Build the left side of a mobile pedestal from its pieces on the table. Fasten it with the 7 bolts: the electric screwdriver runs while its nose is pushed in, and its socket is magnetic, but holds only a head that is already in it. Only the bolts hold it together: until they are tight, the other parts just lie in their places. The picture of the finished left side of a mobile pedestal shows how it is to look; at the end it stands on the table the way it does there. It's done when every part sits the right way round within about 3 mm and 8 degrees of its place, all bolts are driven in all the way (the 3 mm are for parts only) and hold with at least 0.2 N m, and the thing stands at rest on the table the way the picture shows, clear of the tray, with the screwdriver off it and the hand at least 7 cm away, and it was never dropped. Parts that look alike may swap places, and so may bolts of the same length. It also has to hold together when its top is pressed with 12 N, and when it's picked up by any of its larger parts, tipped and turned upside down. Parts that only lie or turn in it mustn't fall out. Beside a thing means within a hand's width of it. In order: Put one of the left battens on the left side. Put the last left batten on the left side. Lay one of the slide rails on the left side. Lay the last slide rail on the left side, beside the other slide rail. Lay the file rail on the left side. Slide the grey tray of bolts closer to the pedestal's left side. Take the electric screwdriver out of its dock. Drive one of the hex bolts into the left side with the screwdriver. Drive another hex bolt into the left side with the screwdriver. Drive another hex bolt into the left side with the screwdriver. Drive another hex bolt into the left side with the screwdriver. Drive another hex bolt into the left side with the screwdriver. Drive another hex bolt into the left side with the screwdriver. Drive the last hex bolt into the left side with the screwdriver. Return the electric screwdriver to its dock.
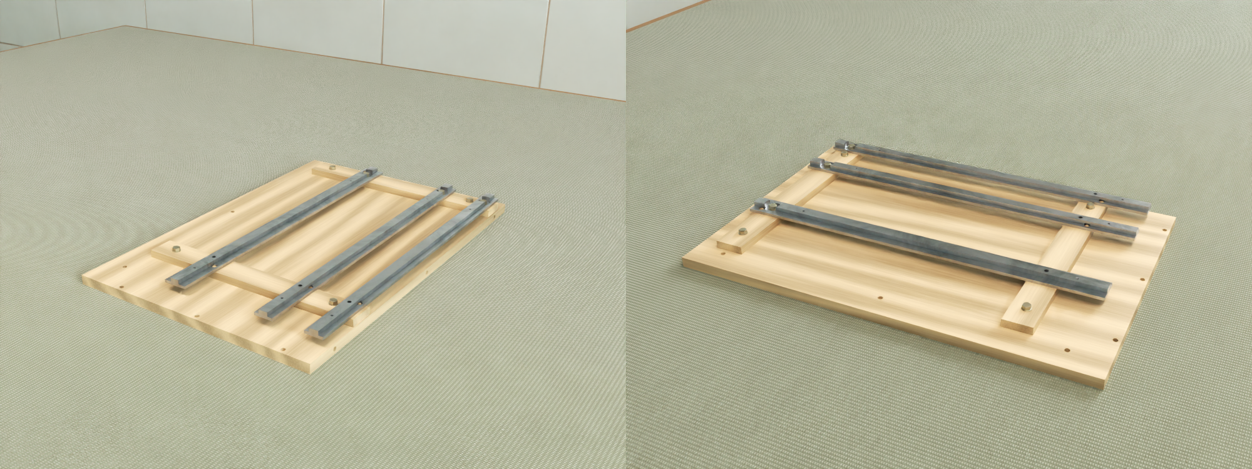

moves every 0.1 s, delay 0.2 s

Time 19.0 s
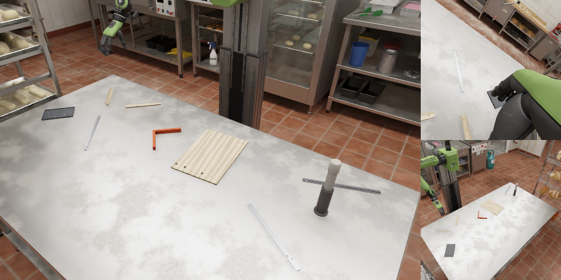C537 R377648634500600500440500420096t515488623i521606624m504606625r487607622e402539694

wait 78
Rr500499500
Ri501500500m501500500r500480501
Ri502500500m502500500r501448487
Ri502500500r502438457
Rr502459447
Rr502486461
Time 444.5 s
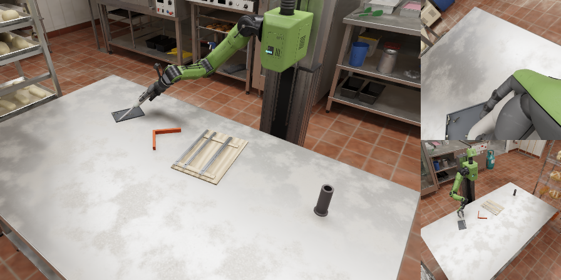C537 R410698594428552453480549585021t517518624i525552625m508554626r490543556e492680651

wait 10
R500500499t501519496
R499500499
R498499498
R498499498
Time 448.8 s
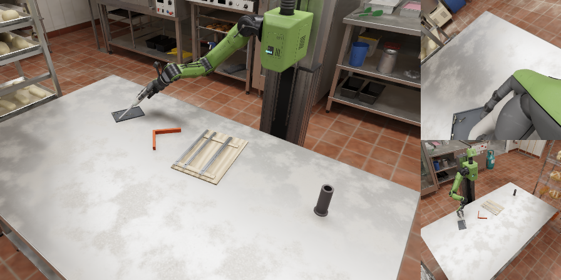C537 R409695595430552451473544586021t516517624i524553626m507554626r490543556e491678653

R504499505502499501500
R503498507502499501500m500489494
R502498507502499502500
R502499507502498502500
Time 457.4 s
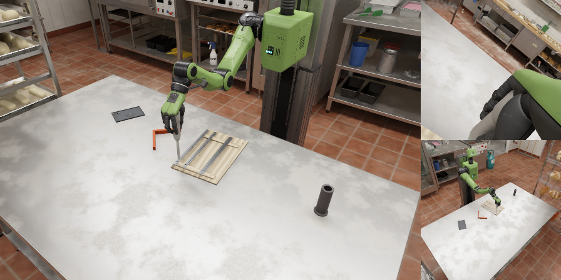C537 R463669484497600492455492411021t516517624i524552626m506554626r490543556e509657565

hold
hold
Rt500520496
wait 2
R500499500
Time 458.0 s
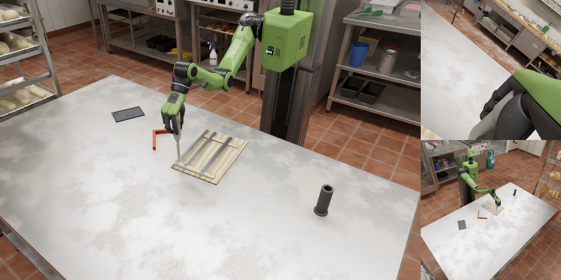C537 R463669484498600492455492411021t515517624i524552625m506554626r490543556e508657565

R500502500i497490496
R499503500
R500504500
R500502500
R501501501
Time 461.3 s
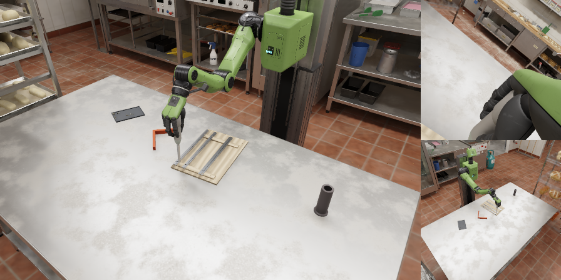C537 R464672483497600491455491411021t516517624i524552625m506554626r490543556e509658565

hold
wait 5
R499497501
R499495501500501500500
R498494501
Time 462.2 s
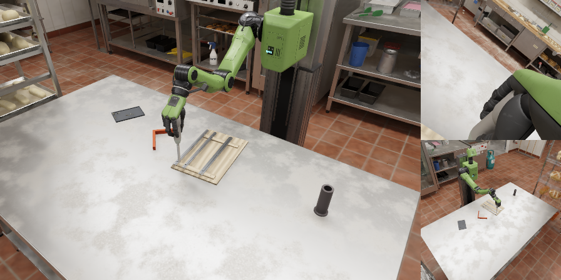C537 R464672484497600492455491411021t516517624i524552625m506554626r490543556e509658565

Rt500520496
R500498500
R500500500
R500502500
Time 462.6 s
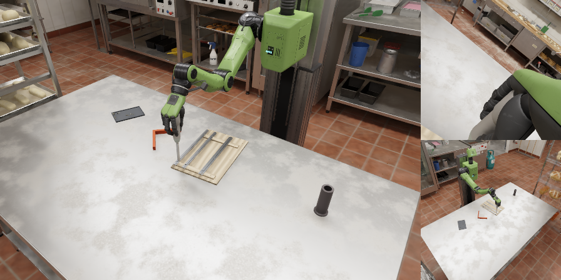C537 R463671484497600491454491411021t515517624i524552625m506554626r490543556e509658565

R500503501
hold
hold
hold
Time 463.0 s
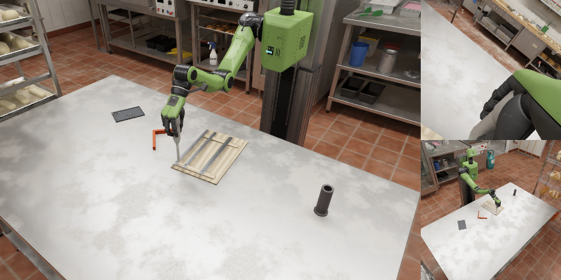C537 R463672484497600491454491411021t515517624i524552625m506554626r490543556e509658565

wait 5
Rt501520496
hold
hold
R500500501i496489496
R500500502
R500500503
R499500503
hold
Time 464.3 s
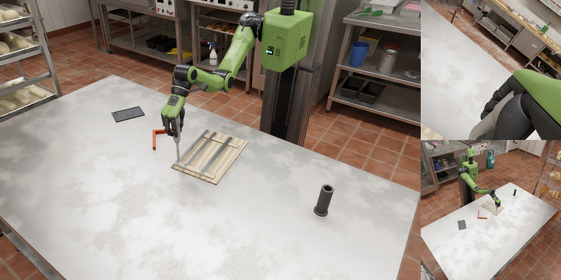C537 R463672484497600491454491412021t516517624i523553626m506554626r490543556e509659566

hold
Rt500519496
hold
R500498500
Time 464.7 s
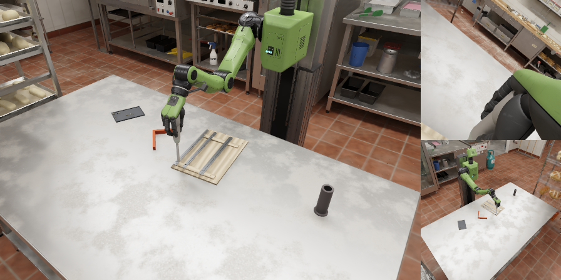C537 R463672485497600491454491412021t516517624i523553626m506554626r490543556e509659566

R500498499
R500498498
R500499499501500500500
Ri498489495
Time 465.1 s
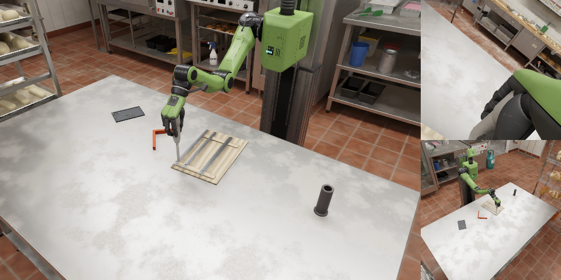C537 R463672484497600491454491412021t515517624i523553626m506554626r490543556e509659566

Rt500520496
R500498500
hold
R500498500500500500500
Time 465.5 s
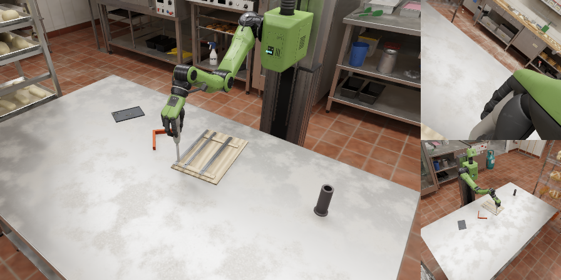C537 R463672484497600492454492411021t515517624i523552625m506554626r490543556e509658565

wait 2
Rt500520496
hold
R500500501
R500501501
R500503500
R500503500
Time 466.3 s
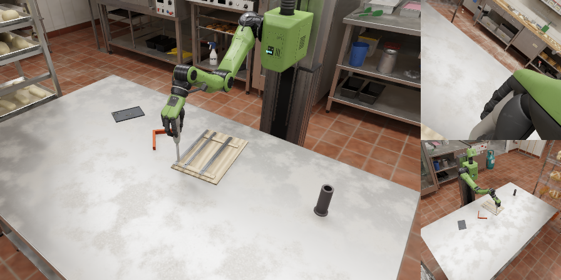C537 R463672484497600492454492411021t515517624i523552625m506554626r490543556e509658565

R500503501
R500502501
R500502501
R500503501
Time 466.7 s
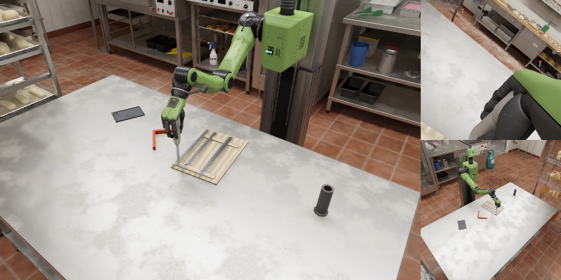C537 R463674484497600492454491411021t515517624i523552625m506554626r490543556e509659566

hold
R500503500
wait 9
Rt499517497i498491497m500491496
R500504500t499513498i498493497m500492496
R500505500t499511499m500493497
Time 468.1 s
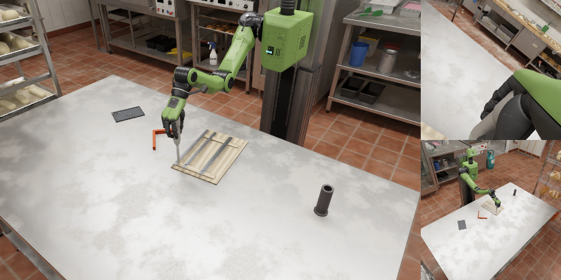C537 R463674484497600492454491411021t515517624i523552625m506554626r490543556e509659566

R500506501t499510499i499494498m500494497
R500507501t499509499i499495498
R500509501m500495498
R500510501t499508499
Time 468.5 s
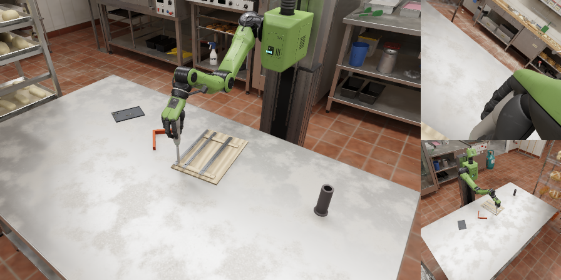C537 R463674484497600491454491412022t515517624i524552626m506555626r490543556e509660566

R500510501
R499511500
Rt500507499i499496499m500495498
R500510501
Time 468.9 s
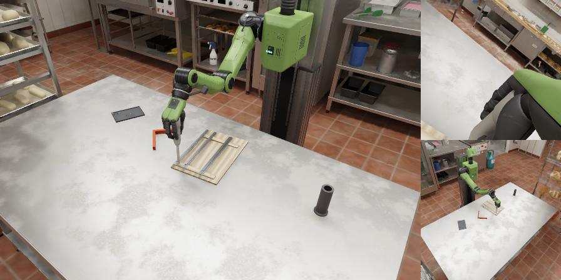C537 R463675484497600491454490412022t514516624i524552625m506555626r490543556e509660566

R500510501r500499501
hold
R500510500
Rt501508499
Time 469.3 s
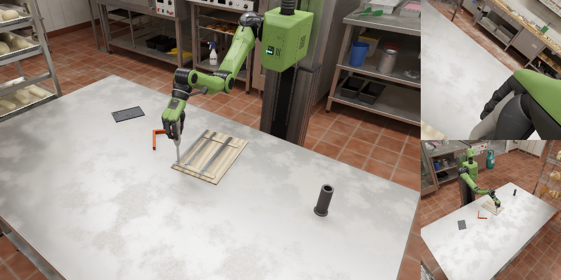C537 R463675484497600491454490412022t514516624i524552626m507554626r490543556e509660566

R500510500
hold
hold
Rt502508500
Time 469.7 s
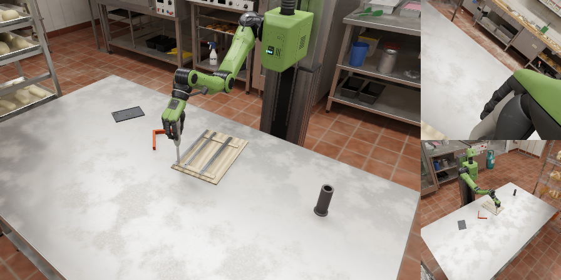C537 R463675484497600491454490412022t514516624i524552626m507554626r490543557e509660566

R500510500
hold
R500510501
hold
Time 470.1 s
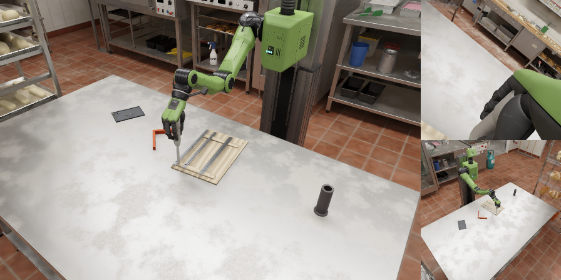C537 R463676484497600491454490412022t515516624i524552626m507554626r490543557e509660566

Ri499495498
R500510500
hold
hold
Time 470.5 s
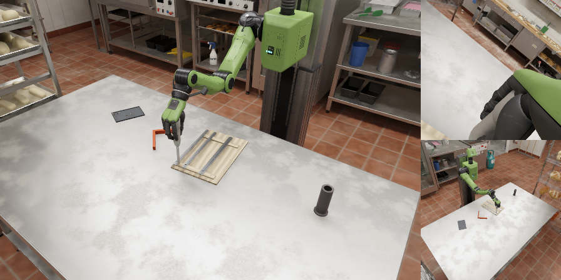C537 R463676484497600491454490412022t515516624i524552626m507554626r490543557e509660566

hold
R501510501
hold
R501510500t502508499
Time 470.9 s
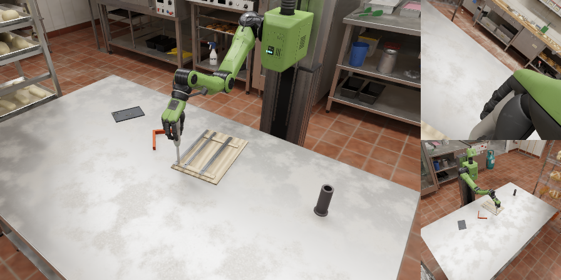C537 R463676484497600491454491412022t515516624i524552626m507554626r490543557e509660566

hold
hold
R500510500
hold
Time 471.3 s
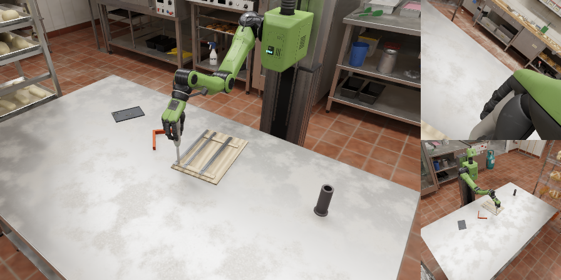C537 R463676484497600491454490412022t515516624i524552625m507554625r490543557e510660566

R501510500
hold
hold
hold
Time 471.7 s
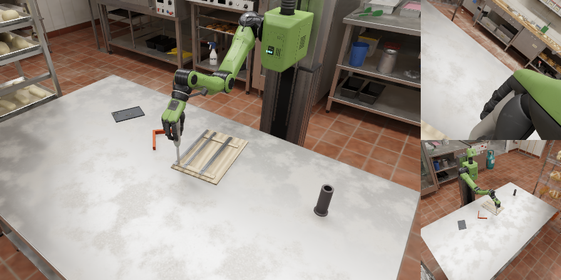C537 R463676484497600491454490412022t515516624i524552625m507554625r490543557e510660566

Rt504509499i499498499
R500507501
hold
Rm499495497
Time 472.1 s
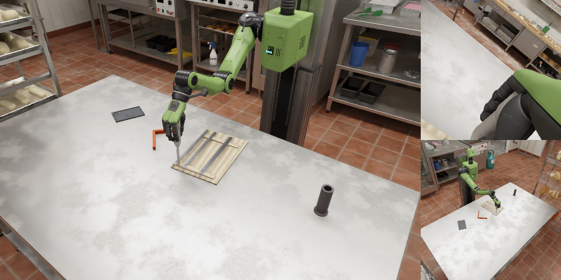C537 R463677484497600491455491411023t515515624i523551625m507554626r489543558e510661566

R499508501
Rt501509499
Rt501509500
hold
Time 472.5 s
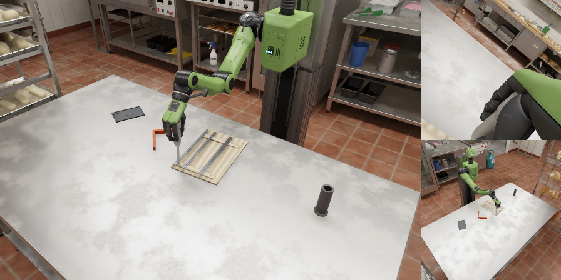C537 R464677484497600491455491411023t516515624i523551625m506554625r489544558e510661566

hold
hold
hold
hold
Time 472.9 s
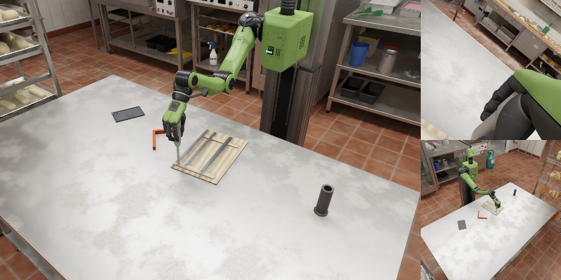C537 R464677484497600491455491411023t515515624i523551625m506554625r489544558e510661566

hold
hold
hold
Ri500499500
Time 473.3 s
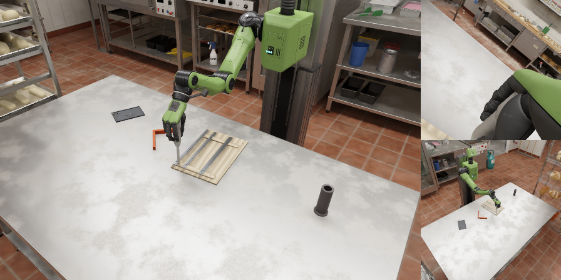C537 R464677484497600491455491411023t515515624i523551625m506554625r489544558e510661566

hold
hold
Ri499497499
Rm500495498
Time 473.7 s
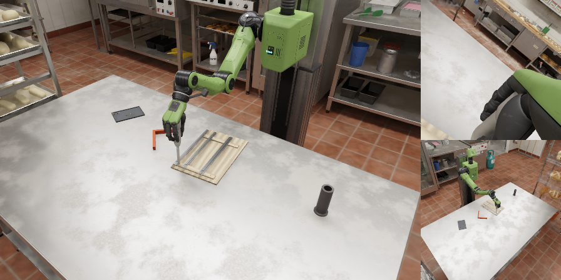C537 R464677484497600491455491411023t515515624i524551625m506554625r489544558e510661566

R499508501
R499509501
hold
R498509502
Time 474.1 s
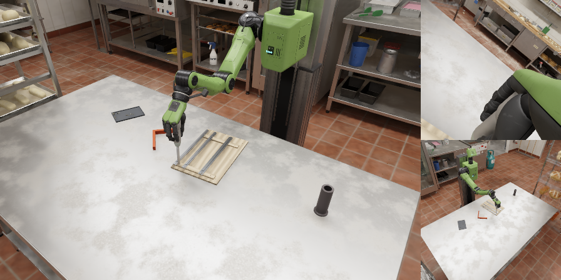C537 R464677484497600491455491411023t515515624i523551625m507554626r489544558e510661566

hold
R498510502t501510499
hold
hold
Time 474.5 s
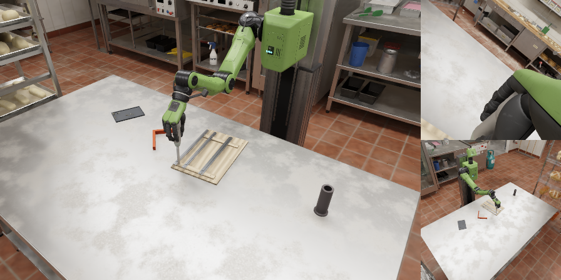C537 R463677484497600491455490411023t517515625i523551625m507554626r489543558e510661567

R500511500t499509499
hold
Ri500498499
Rm499496498
hold
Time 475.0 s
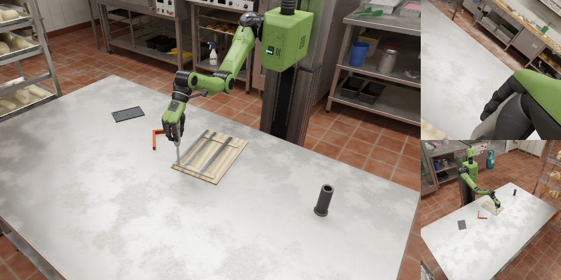C537 R463677484497600491454491412023t517515624i524551625m506554625r489543558e510661567

hold
hold
hold
hold
Rt498509499
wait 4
Rt499513498i499497498m500494497
Rt499520497i498494498m499491496
R501510500t499523496i498493497m499490495
R501508500r501500499
R500506500i498493497
R500504500r501500498
R500502500
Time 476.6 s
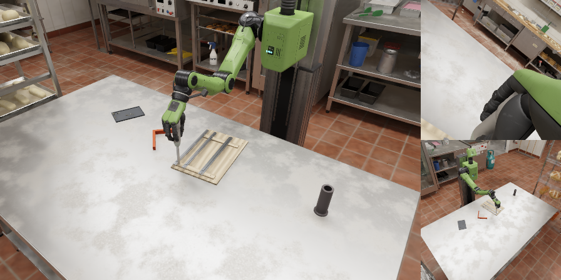C537 R463677484497600491454491411021t516516624i524550625m506554625r489543558e510661567

R501500500
R500500500
R499500501
Rt498522496
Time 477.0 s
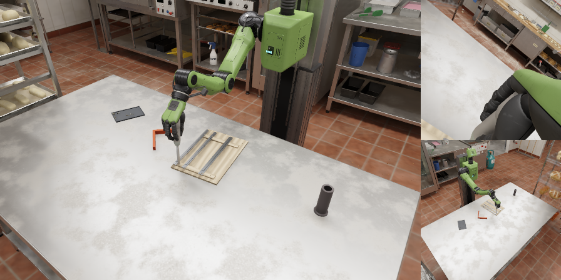C537 R463676484497600492454491411021t516516624i523551625m506554625r489543557e509660566

R499500501500501500500
R499499501
R500499500500500500500
R502498499
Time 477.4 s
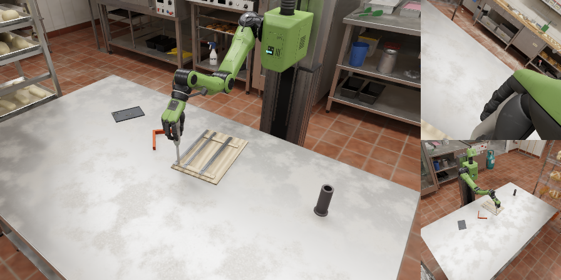C537 R463676484498600491454491412021t516516624i523551625m506554625r489543557e509660566

R503498499500499500500
R503497499
R501497500
R499496501
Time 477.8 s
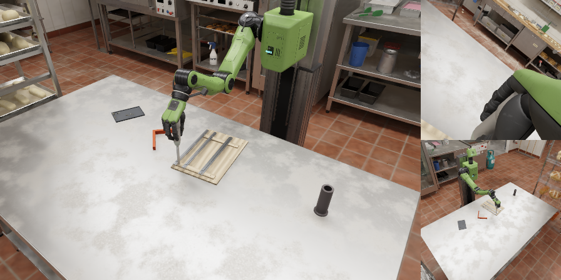C537 R463676484497600491455491411021t516516624i523550625m506554625r489543557e510661566

R497496502501501500500
hold
R500496501
R502498500500500500500
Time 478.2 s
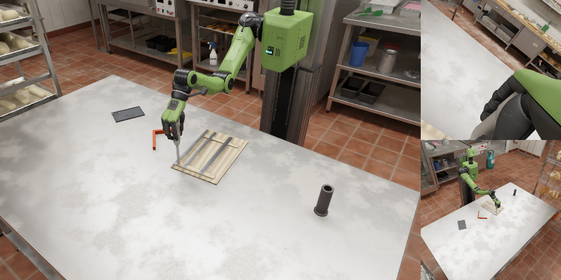C537 R463675484497600492454491412021t516516624i523550625m506554625r489543557e509660566

R504498498500499500500t497522495
hold
R501498500
R499498501
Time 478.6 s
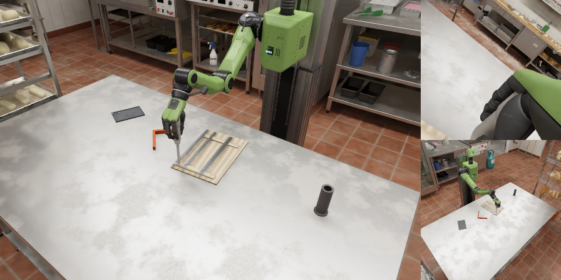C537 R464675484498600492455492411021t516516624i523550625m506554625r489543557e510660566

hold
hold
hold
hold
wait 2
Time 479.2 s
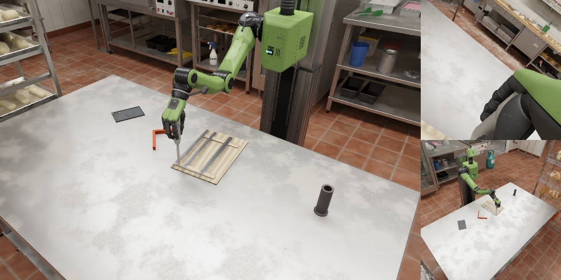C537 R463675484497600492455492411021t515516624i523550625m506554625r489543557e509660566

hold
Rt497522496
hold
hold
hold
Ri498494497
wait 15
Rt497522496
Ri499494498
R499497501
R497494502500501500500
R493491505500502500500
R487491510500504500500
R480494515501506500500t496522495
